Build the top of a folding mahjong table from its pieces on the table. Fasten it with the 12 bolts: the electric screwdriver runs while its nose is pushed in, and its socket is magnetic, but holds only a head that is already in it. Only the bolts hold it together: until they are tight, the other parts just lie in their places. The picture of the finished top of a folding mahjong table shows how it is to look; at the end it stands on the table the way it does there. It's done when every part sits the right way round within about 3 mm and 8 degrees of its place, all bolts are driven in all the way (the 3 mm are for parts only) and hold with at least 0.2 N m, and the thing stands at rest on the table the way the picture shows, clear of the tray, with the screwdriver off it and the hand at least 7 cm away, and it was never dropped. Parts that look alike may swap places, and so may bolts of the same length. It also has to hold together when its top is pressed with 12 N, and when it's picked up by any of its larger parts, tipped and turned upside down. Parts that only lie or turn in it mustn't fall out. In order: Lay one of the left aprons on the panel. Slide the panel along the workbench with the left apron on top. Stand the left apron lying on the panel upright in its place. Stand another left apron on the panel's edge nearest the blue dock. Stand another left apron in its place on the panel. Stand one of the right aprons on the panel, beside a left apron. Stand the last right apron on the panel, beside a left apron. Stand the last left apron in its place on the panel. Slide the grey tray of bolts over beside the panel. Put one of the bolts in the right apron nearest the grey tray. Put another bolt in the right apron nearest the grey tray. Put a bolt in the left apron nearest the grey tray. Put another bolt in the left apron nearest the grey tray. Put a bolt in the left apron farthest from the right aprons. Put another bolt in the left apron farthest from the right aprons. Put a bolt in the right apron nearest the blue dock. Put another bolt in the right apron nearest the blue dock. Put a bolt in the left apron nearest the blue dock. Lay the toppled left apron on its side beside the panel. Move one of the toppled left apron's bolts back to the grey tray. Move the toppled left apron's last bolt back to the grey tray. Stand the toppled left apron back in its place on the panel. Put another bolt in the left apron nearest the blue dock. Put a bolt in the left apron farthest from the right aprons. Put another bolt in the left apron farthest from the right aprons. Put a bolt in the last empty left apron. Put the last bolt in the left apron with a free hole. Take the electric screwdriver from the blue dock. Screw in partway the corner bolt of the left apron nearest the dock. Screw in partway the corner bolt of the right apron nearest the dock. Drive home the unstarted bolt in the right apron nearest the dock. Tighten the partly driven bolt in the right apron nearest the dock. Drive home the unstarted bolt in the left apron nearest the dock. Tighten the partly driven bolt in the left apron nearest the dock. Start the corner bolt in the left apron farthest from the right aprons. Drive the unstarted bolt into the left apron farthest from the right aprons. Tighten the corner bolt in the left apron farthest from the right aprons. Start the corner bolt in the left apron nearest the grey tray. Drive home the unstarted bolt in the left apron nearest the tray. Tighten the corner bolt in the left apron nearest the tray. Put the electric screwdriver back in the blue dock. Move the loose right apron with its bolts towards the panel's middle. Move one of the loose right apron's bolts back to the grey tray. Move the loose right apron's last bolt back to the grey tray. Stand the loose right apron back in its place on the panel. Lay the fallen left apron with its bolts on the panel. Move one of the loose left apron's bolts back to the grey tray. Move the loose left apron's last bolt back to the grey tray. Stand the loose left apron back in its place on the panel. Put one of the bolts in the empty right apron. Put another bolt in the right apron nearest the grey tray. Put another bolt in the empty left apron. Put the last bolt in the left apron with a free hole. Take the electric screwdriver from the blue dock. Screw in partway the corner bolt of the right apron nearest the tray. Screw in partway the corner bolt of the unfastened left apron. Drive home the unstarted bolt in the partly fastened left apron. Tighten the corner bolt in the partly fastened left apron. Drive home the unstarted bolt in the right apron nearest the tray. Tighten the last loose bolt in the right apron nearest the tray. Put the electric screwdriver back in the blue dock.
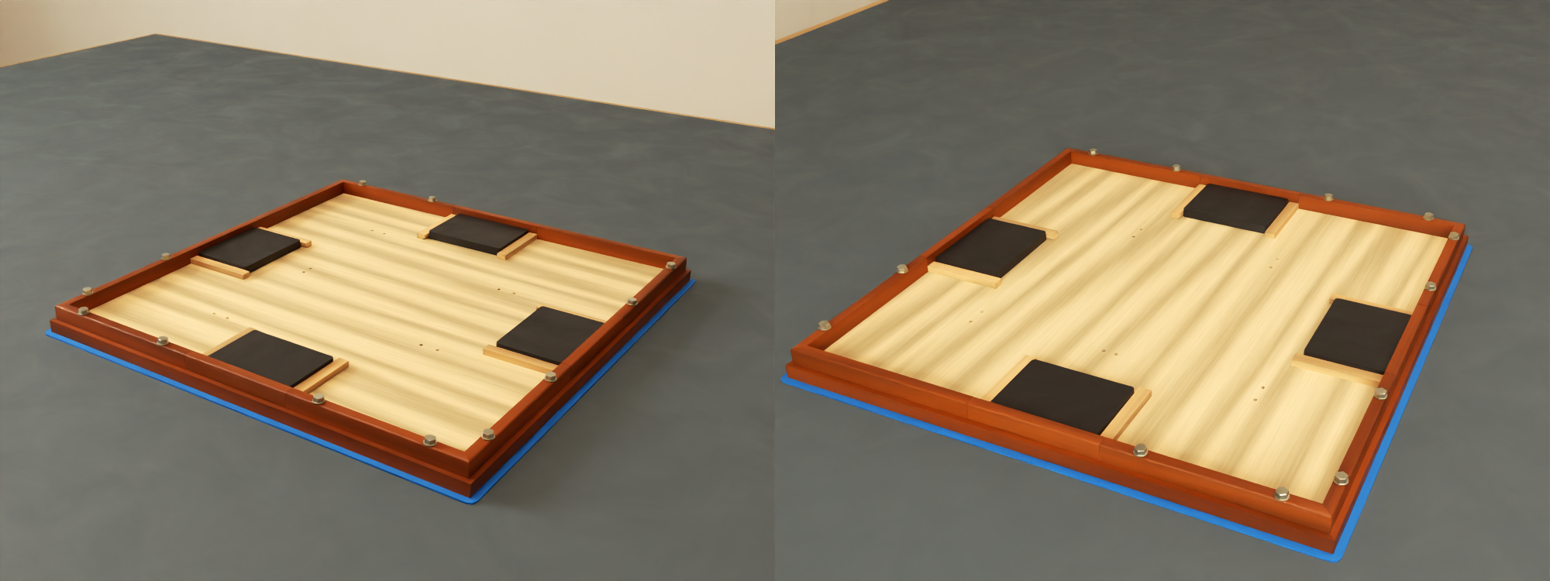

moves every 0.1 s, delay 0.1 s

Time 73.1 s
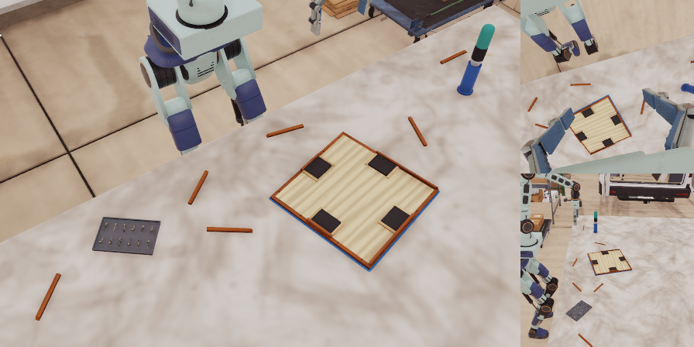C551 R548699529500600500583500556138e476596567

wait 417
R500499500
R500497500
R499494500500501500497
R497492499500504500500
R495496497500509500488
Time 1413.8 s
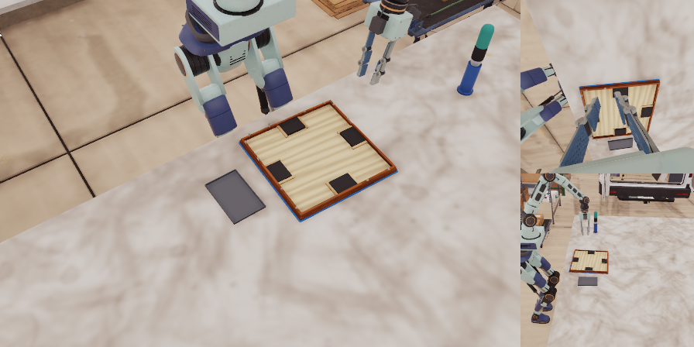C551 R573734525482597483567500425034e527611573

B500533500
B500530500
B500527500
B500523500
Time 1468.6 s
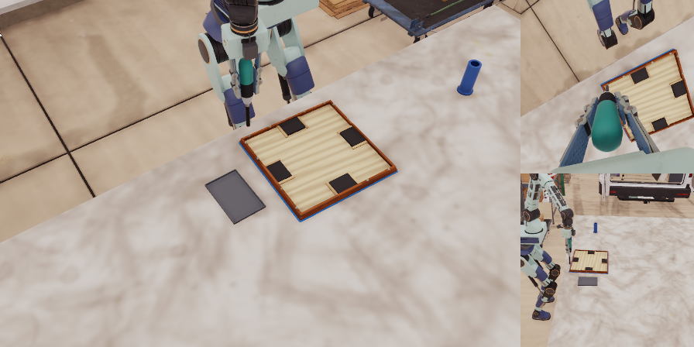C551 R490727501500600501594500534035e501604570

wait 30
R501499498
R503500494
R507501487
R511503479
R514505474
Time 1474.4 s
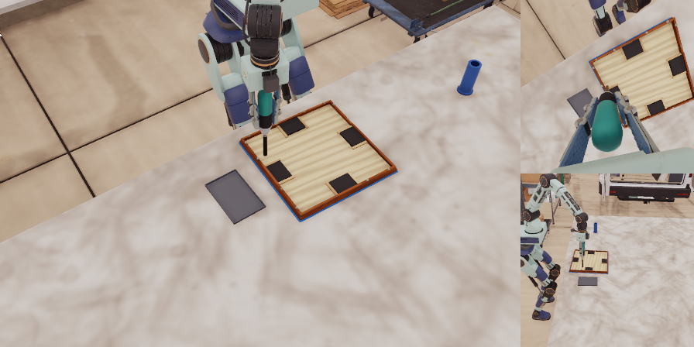C551 R502732479500600501594500534035e506614552

R497499500500510500500
R495500500500517500500
R493500500500521500500
R492500500500522500500
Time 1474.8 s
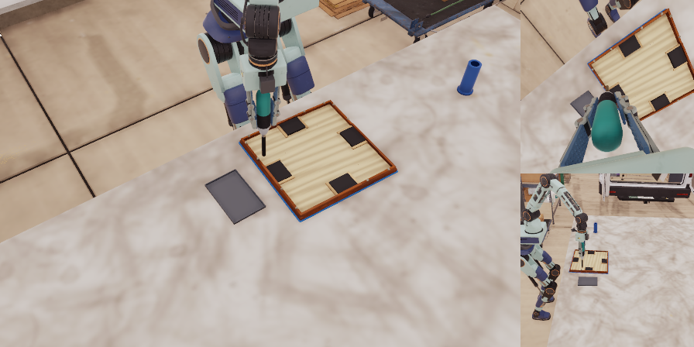C551 R501732479500600501598500519035e507614552

R492500500500520500500
R494501500500518500500
R496502500500513500500
R498502500
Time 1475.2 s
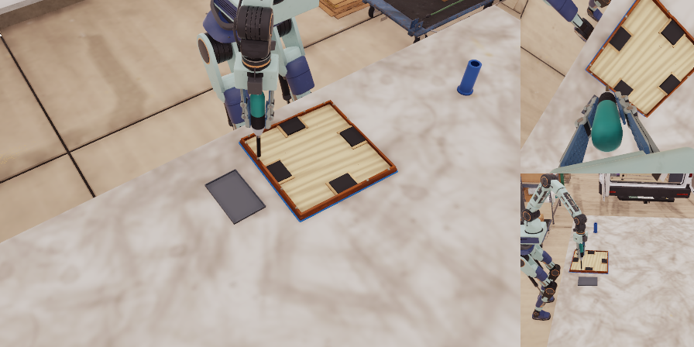C551 R497733479501600501599499486035e508615551

R499501500500502500500
hold
hold
hold
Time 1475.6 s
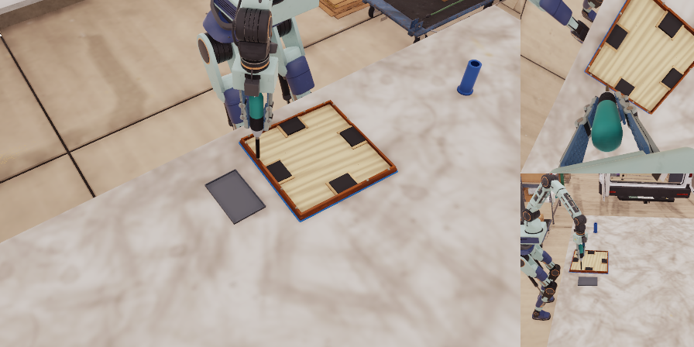C551 R497734479501600501598500483035e508615551

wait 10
R500500500
R500502500
R500503500
hold
hold
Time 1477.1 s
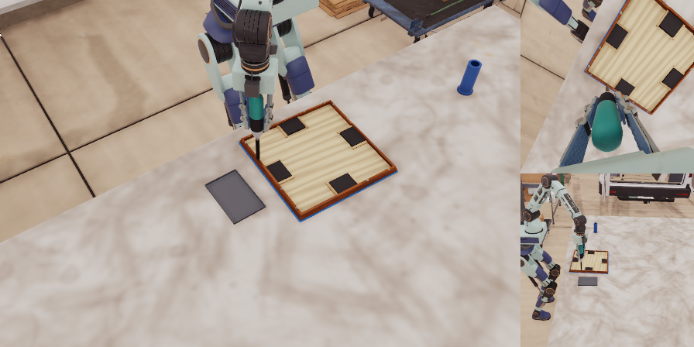C551 R497735479501600501598500483035e508616550

R501499501
R502499502
hold
hold
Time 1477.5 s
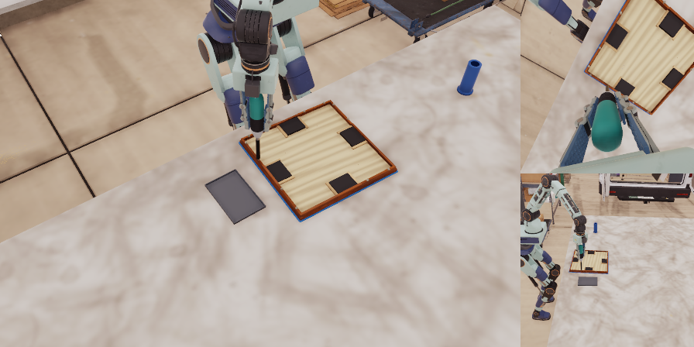C551 R497735479501600501598500483035e508616551

R500499500
hold
hold
hold
hold
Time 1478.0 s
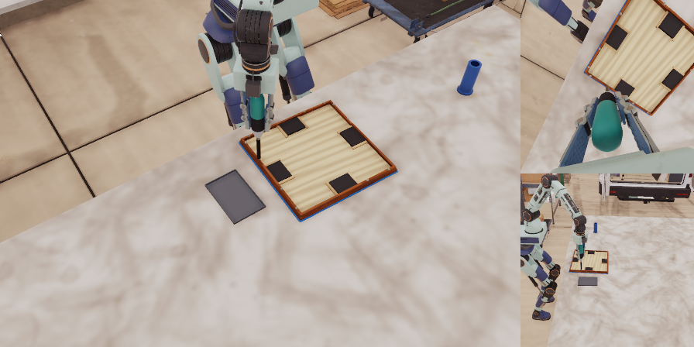C551 R497735479501600501598500483035e508616551

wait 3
R500501500
R500504500
R500507500
hold
hold
R500505501
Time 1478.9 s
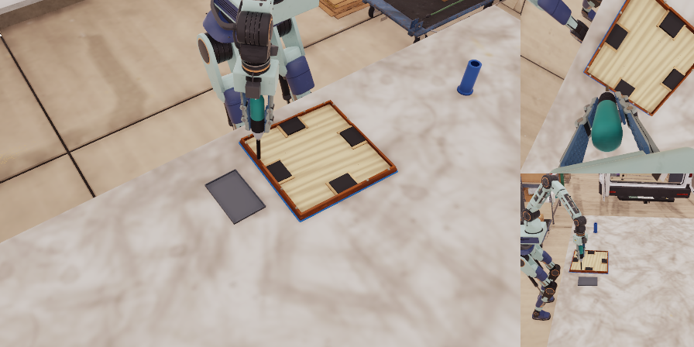C551 R497736479501600501598500483035e508616550

hold
hold
hold
hold
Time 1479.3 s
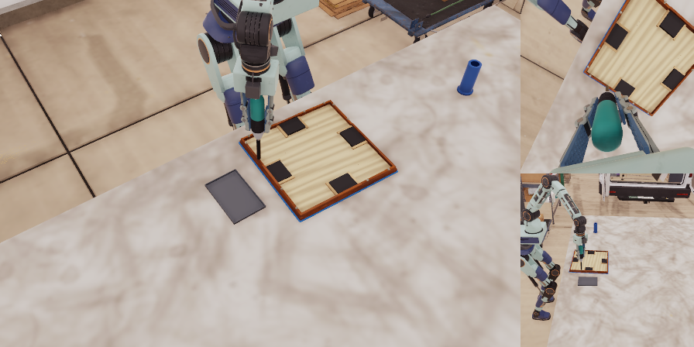C551 R497736479501600501598499483035e508616550

R500505501
hold
hold
hold
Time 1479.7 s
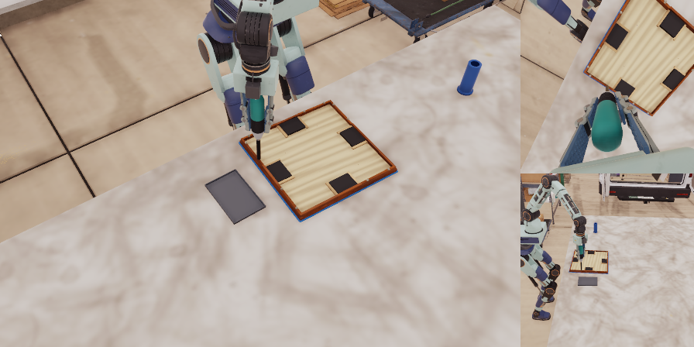C551 R497736479501600501598499483035e508616550

R500505500
hold
hold
hold
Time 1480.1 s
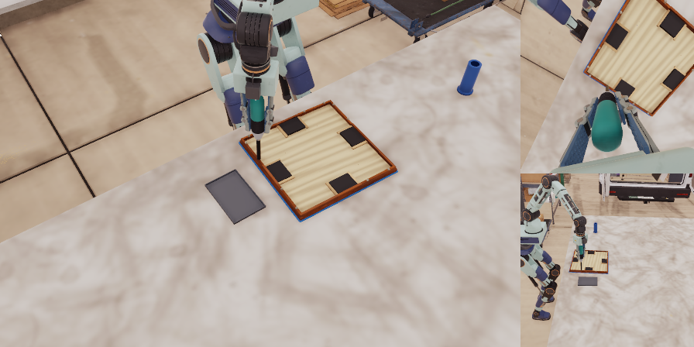C551 R497736479501600501598500483035e508616550

hold
hold
hold
hold
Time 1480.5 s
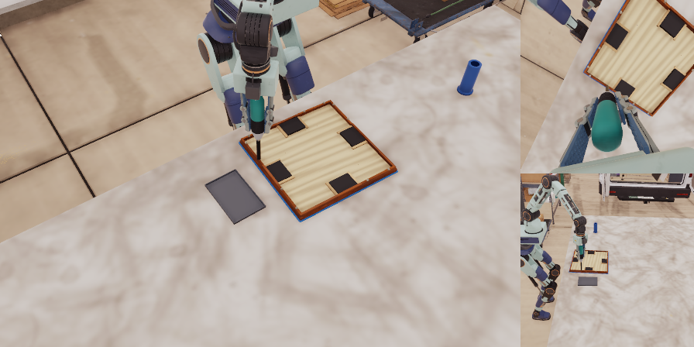C551 R497736479501600501598499483035e508616550

hold
hold
R500505501
hold
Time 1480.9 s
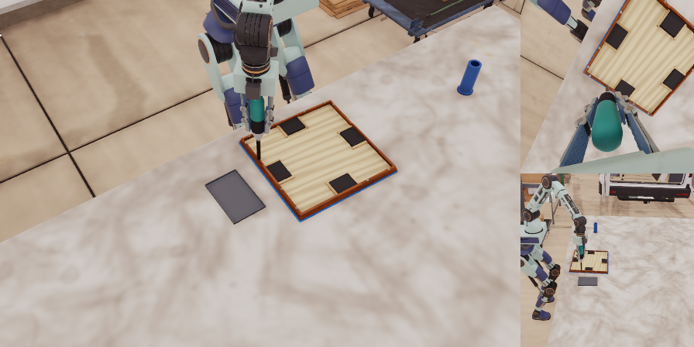C551 R497737479501600501598499483035e508616550

hold
hold
R500505501
hold
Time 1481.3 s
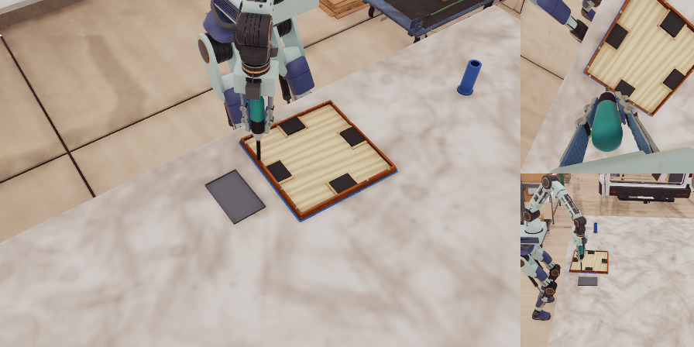C551 R497737479501600501598499483035e508616550

hold
R500505500
hold
hold
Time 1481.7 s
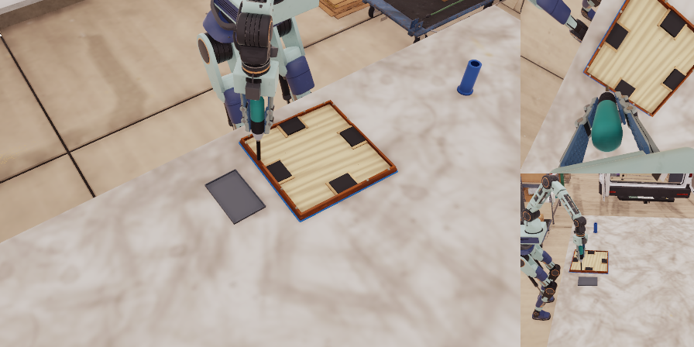C551 R497737479501600501598499483035e508616549

R500505501
hold
hold
hold
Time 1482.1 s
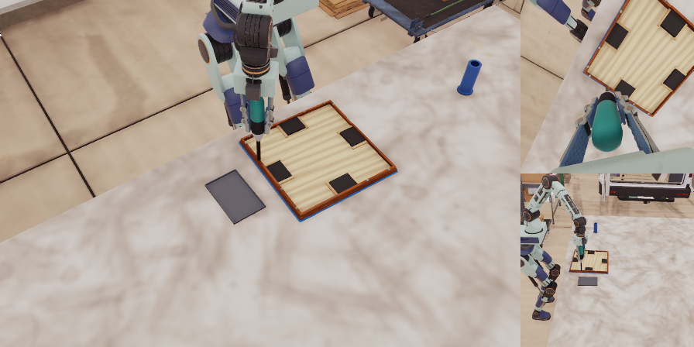C551 R497737479501600501598499483035e508617549

R500505501
hold
hold
hold
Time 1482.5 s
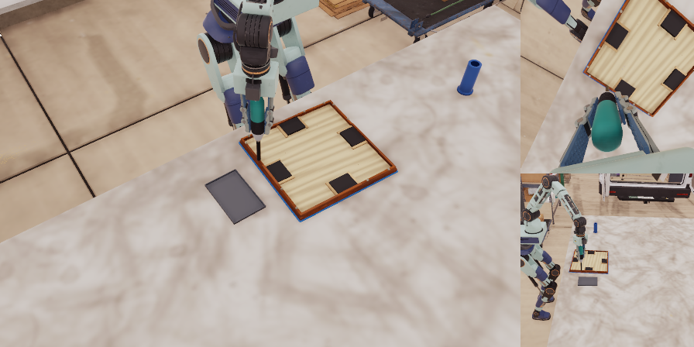C551 R497737479501600501598499483035e508617549

R500505500
hold
hold
R500505501
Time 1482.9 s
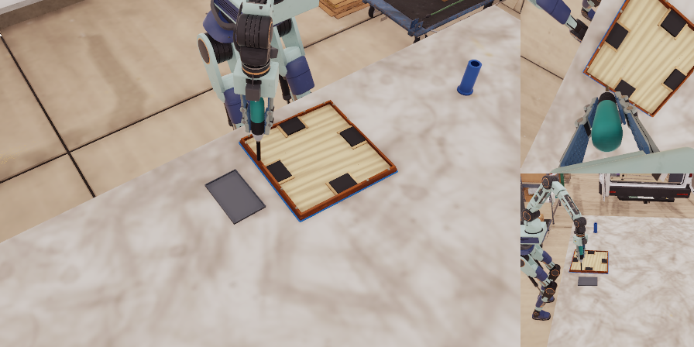C551 R497738479501600501598499483035e508617549

hold
hold
hold
hold
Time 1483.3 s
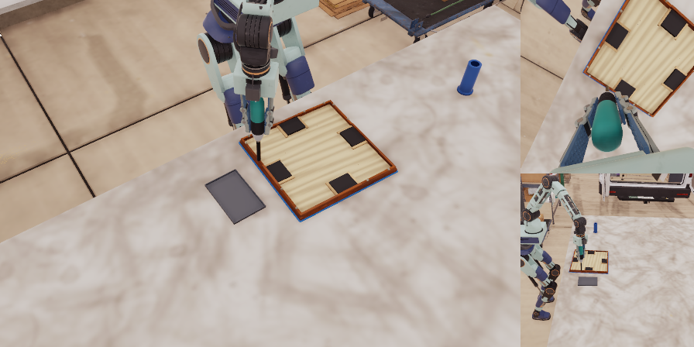C551 R497738479501600501598499483035e508617549

hold
hold
hold
hold
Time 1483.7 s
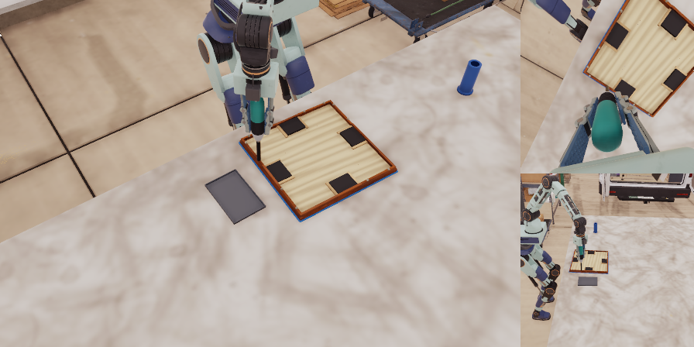C551 R497738479501600501599499483035e508617549

R500499501
R500478500
R500462500
R500469500
R500488501
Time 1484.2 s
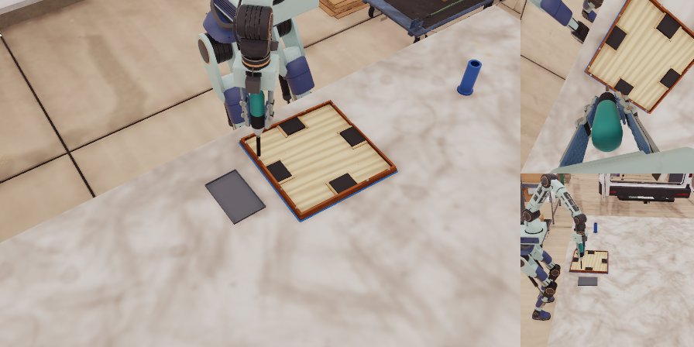C551 R497727479501600501598500483035e508613554

hold
hold
hold
hold
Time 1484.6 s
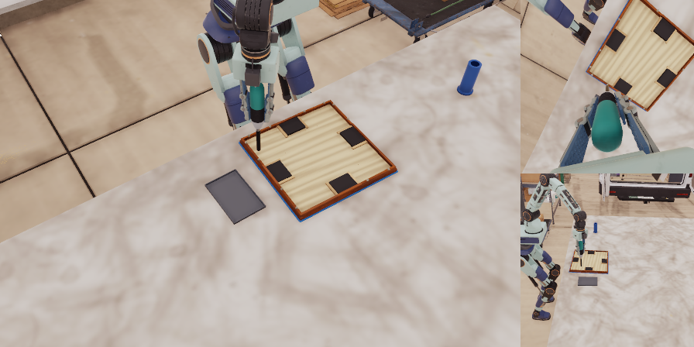C551 R497727479501600501598500483035e508613554

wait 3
R499499501500499500500
R498500504500495500500
R496502508500489500500
R492503514500480500500
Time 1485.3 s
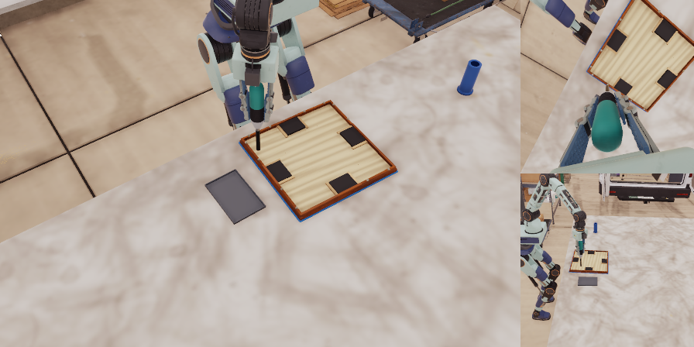C551 R497727480501600501599500488035e507612555

R489505518500473500500
R487505521500469500500
R487506522500469500500
R489505520500472500500
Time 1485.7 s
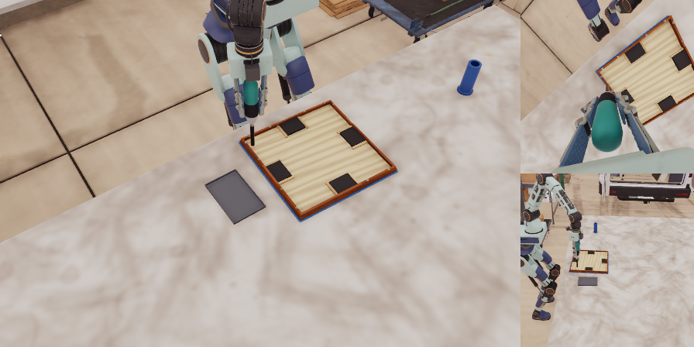C551 R493730487500600501597500523035e503610558

R491506516501476500500
R494506510501485500500
R497507505500493500500
R499505502
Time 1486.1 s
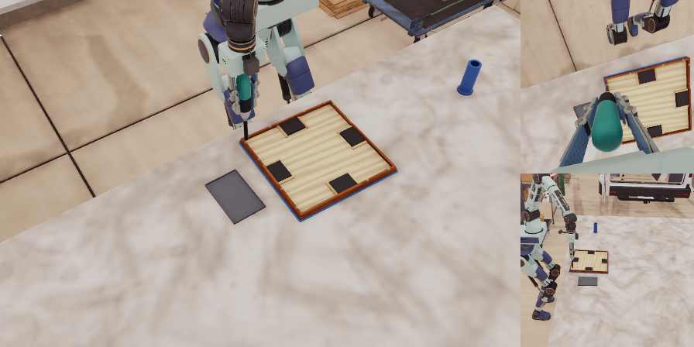C551 R489732494500600501584499554035e500608561

R500503501
hold
hold
hold
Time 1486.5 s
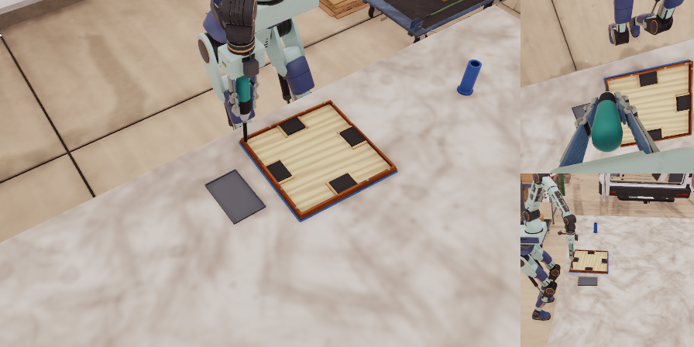C551 R489734494500600501583499556035e500608561

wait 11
R501499499
hold
hold
hold
hold
hold
hold
hold
hold
R500500501
R500504501
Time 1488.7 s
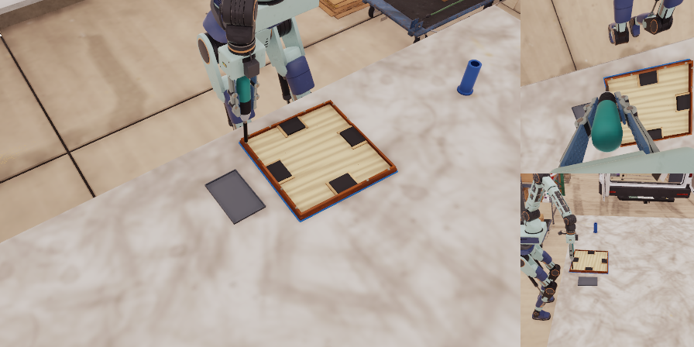C551 R489734494500600501583500556035e500609561

R500506500
R500504500
R500503500
R500504500
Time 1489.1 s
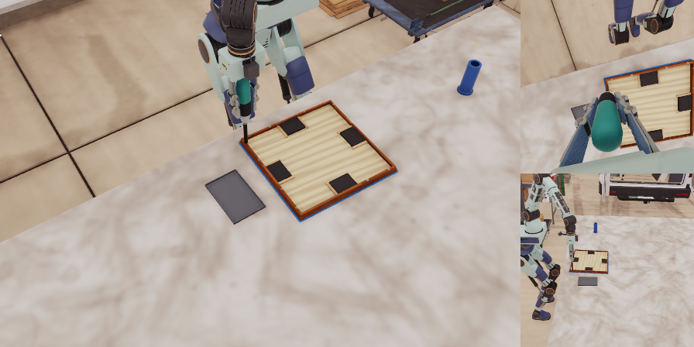C551 R489736494500600501583499556035e500609559

R500504500
hold
R500504500
hold
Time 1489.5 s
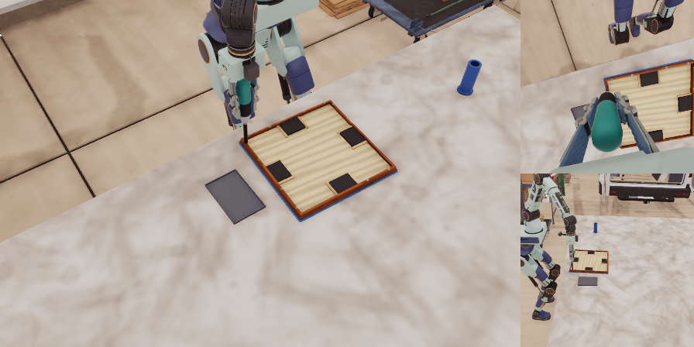C551 R489736494500600501583499556035e500609559

hold
hold
hold
hold
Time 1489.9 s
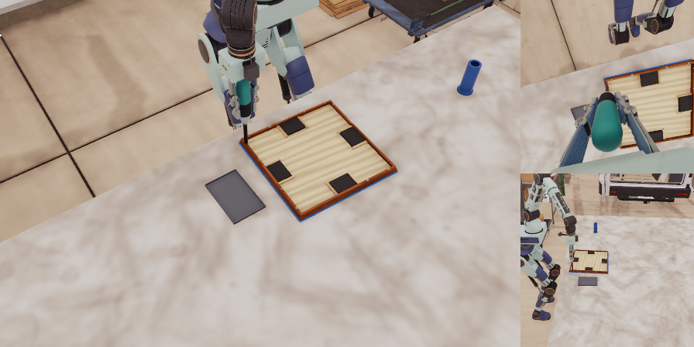C551 R489737494500600501583499556035e500609559

R500504501
hold
hold
R500503500
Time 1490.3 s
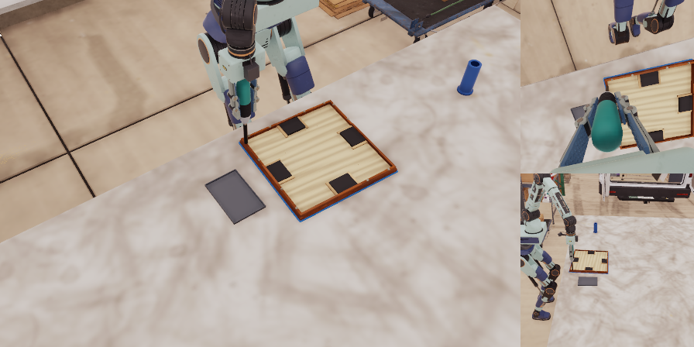C551 R489737494500600501583500556035e500609559

hold
R500504500
hold
hold
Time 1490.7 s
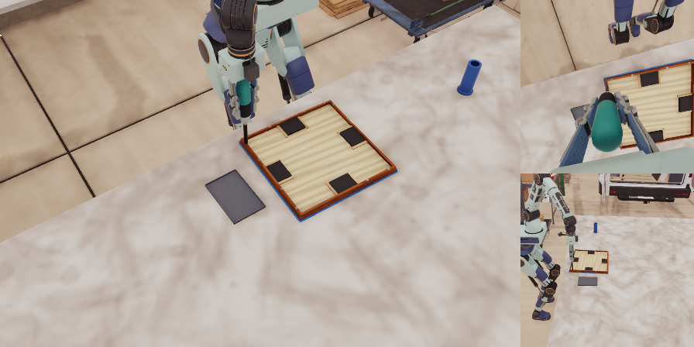C551 R489737494500600501583499556035e500610559

hold
hold
R500504500
hold
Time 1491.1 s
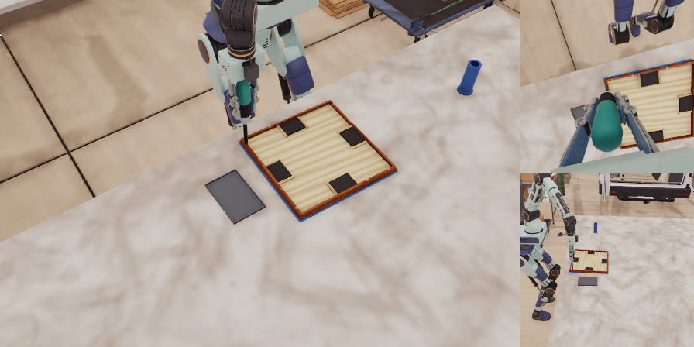C551 R489737494500600501583499556035e500610559

hold
hold
hold
R500504500
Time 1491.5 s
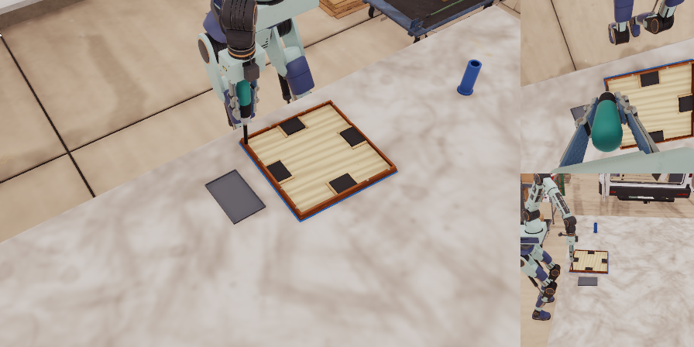C551 R489737494500600501583499556035e500610559

hold
hold
hold
R500504500
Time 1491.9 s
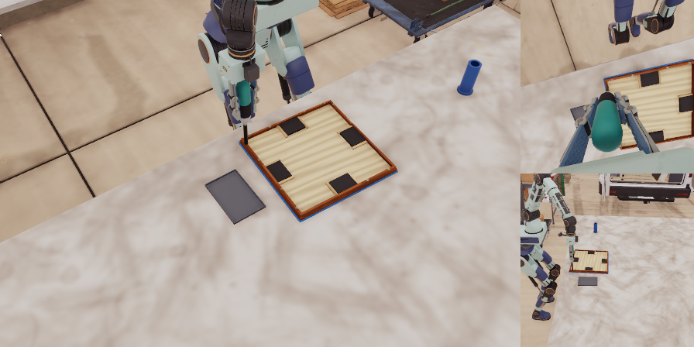C551 R489738494500600501583499556035e500610559

hold
hold
hold
hold
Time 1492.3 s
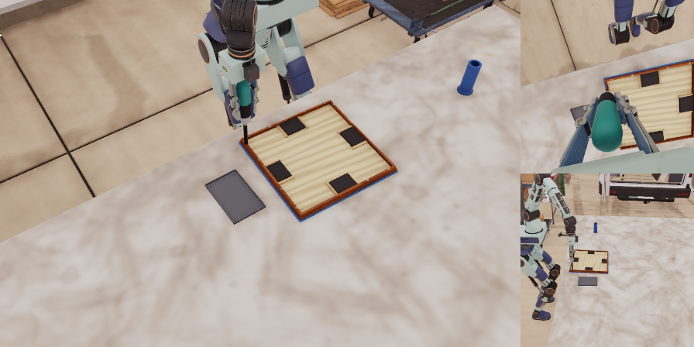C551 R489738494500600501583499556035e500610558

hold
R500501500
R500482500
R500462500
R500465501
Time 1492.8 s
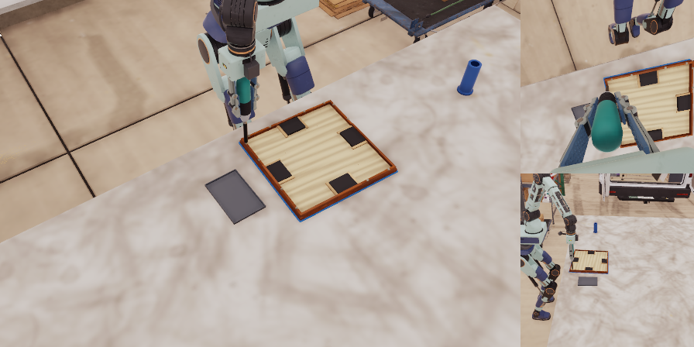C551 R489730494500600501583500556035e500607563

R500485501
hold
hold
hold
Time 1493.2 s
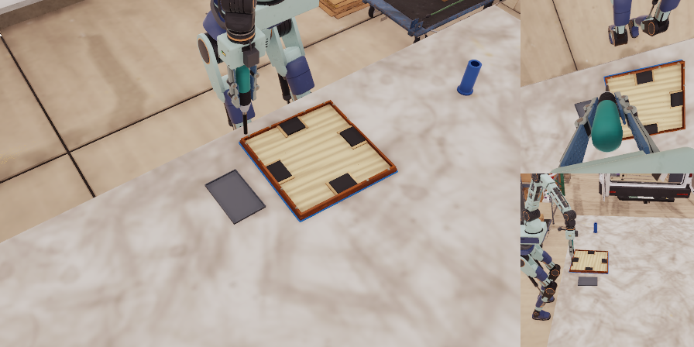C551 R489727494500600501583499556035e500606565

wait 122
R501498501
R506497502
R512496505
R523493509
